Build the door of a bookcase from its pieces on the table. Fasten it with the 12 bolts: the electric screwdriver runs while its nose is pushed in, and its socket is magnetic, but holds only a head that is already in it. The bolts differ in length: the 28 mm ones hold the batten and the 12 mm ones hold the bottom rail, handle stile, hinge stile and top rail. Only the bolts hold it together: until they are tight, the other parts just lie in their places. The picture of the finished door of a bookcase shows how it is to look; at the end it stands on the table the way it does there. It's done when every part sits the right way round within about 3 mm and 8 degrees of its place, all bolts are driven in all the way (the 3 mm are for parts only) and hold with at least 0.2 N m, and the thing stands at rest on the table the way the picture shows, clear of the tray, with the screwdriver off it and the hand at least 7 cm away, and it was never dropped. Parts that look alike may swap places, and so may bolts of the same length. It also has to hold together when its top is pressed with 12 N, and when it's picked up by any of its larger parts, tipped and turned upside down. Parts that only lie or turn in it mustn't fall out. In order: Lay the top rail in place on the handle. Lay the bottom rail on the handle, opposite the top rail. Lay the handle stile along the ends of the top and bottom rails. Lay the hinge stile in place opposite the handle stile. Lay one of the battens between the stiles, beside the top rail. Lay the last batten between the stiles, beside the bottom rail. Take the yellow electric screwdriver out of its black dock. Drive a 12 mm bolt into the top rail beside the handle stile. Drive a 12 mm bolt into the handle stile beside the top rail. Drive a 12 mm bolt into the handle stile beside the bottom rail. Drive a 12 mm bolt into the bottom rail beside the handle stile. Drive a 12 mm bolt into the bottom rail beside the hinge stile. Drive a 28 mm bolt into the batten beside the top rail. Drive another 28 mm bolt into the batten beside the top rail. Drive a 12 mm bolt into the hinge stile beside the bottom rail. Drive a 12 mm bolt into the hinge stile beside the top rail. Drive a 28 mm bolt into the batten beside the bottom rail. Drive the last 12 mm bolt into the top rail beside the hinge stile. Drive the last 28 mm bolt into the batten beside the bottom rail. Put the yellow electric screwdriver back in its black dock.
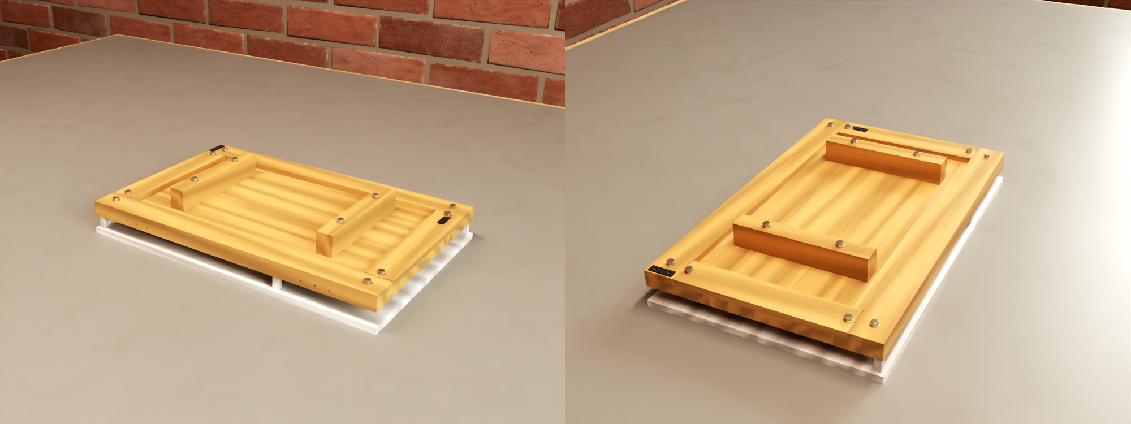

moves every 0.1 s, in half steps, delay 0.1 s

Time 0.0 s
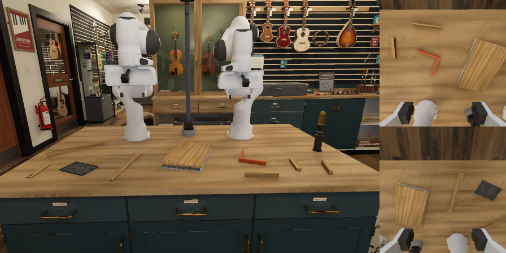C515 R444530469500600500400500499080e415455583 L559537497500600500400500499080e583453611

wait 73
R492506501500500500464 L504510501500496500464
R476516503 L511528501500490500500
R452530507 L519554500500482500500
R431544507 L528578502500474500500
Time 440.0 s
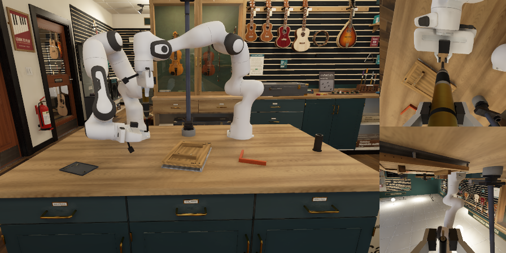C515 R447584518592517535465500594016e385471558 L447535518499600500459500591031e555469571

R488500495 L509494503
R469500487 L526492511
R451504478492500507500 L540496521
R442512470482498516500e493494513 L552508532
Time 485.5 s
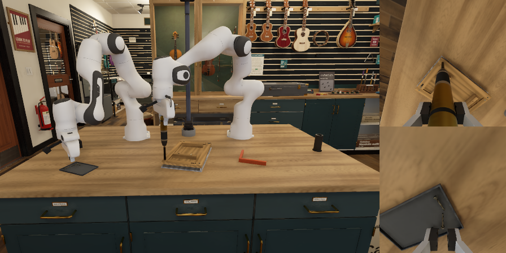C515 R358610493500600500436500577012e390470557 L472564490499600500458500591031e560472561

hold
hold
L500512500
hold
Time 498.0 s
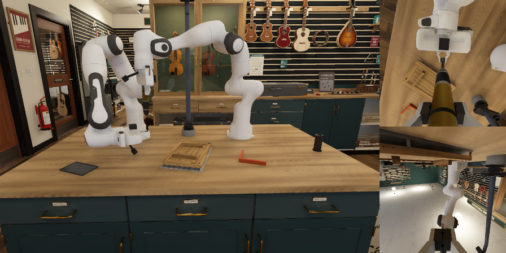C515 R448583518594500535465500594002e388475551 L447533518499600500459500591031e555469572

L500502500
R500500500 L500504500
hold
hold
hold
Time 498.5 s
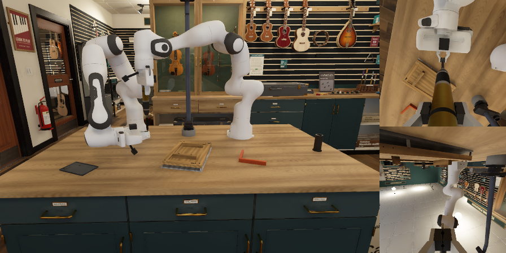C515 R448583518594500535465500594002e388475551 L447533518499600500459500591031e555469572

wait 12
L502500499
L502498499
L502500499
L501502502
hold
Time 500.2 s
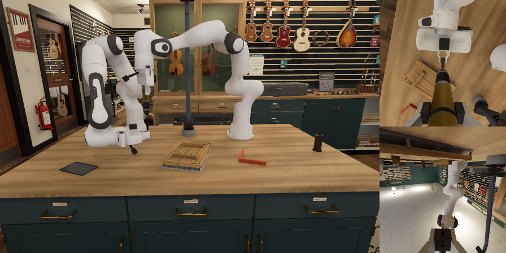C515 R448583518594500535465500594002e388475551 L447533518498600499459500591031e555468572

L500502500
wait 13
L500504500
L500512500
L500516500
L502516499
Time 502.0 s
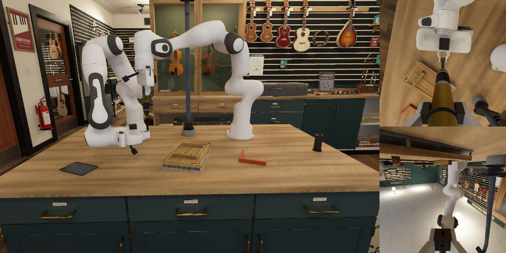C515 R448583518594500535465500594002e388475551 L447534518498600499458500591031e555469572

L502514499
hold
L500502500
L500496500
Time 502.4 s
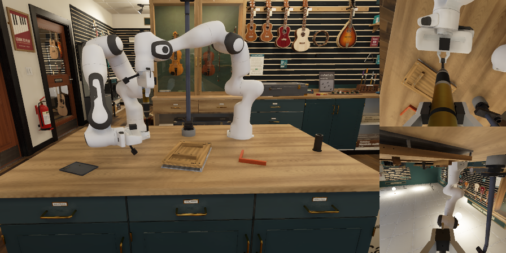C515 R448583518594500535465500594000e388475551 L447535518498600499458500591030e555469572

L501494502
hold
hold
hold
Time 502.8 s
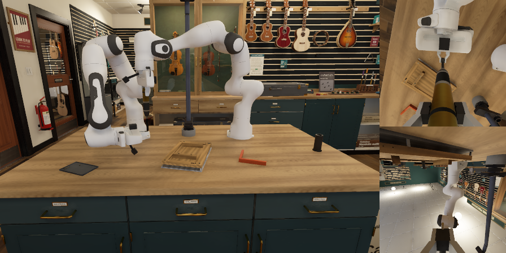C515 R448583518594500535465500594000e388475551 L447534518499600500458500591031e555468572

L500500500
hold
hold
hold
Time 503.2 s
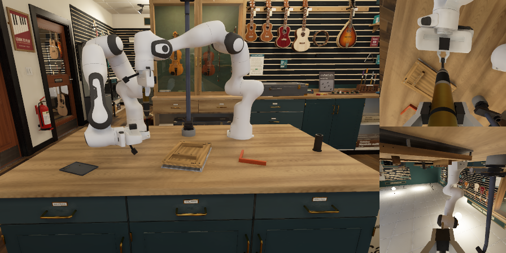C515 R448583518594500535465500594000e388475551 L447534518499600500459500591031e555469572

hold
hold
hold
hold
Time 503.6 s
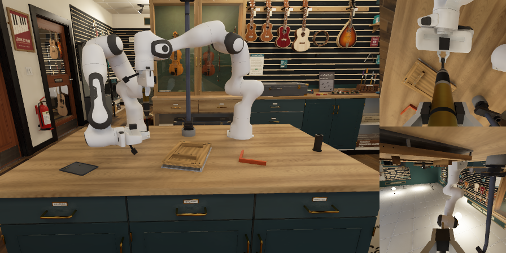C515 R448583518594500535465500594000e388475551 L447534518499600500459500591031e555469572

hold
hold
hold
hold
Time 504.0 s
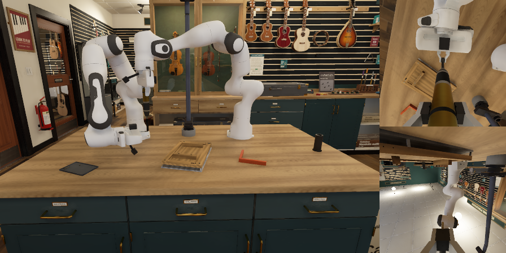C515 R448583518594500535465500594000e388475551 L447534518499600500459500591031e555469572

R500500500500500500516
hold
L500502500
L500500500
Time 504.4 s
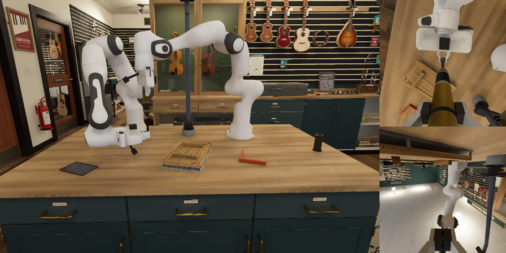C515 R448583518594500535465500594016e388475551 L448535518499600500458500591031e555469572

hold
hold
hold
hold
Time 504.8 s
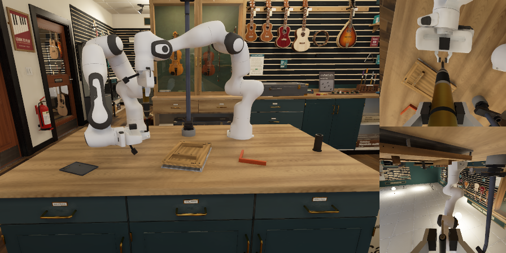C515 R448583518594500535465500594016e388475551 L448535518499600500459500591031e555469572

hold
hold
hold
hold
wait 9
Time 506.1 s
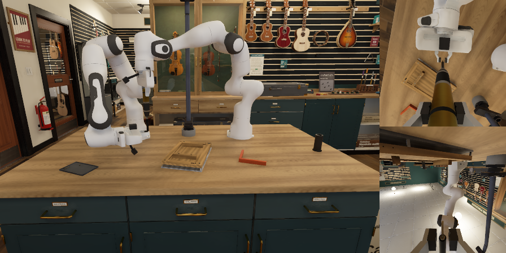C515 R448583518594500535465500594016e388475551 L448535518499600500459500591031e555469572

hold
hold
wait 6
L500496500
hold
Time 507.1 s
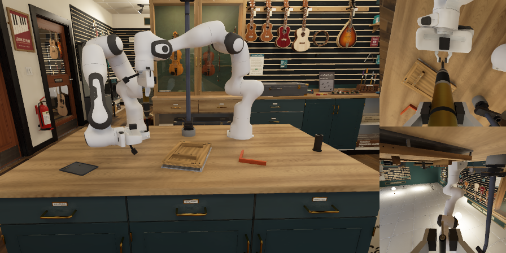C515 R448583518594500535465500594016e388475551 L448535518499600500459500591031e555469572

hold
R497500499 L503498501
R479500494 L514496506
R458502486497500503500 L531494511
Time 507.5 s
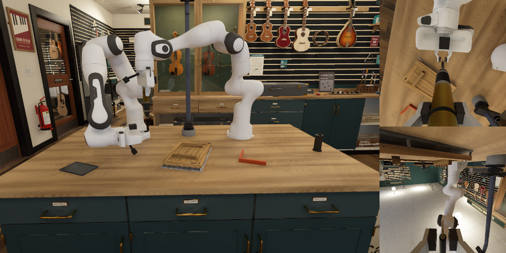C515 R445583518594500535465500594016e387476551 L450534519499600500459500591031e556468573

R438510478487500512500 L548494514
R426516473478498524500 L562500518
R412524467467496536500 L578508521
R404528463458494547493 L590512526
